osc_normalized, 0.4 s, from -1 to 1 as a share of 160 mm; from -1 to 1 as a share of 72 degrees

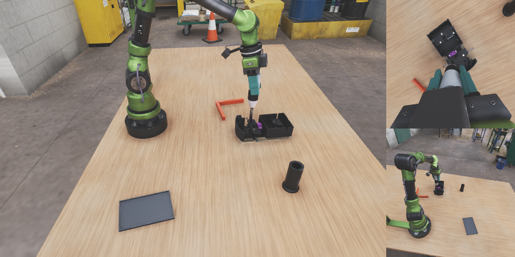R 422 -36 185, 20 -5 -98, -28 -96 -1, 39. Camera 260 -793 579, -7 80 -60, 100 5 -5

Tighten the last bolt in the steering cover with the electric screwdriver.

[0.005, -0.010, 0.036, 0.009, 0.004, 0.000, 0.36]
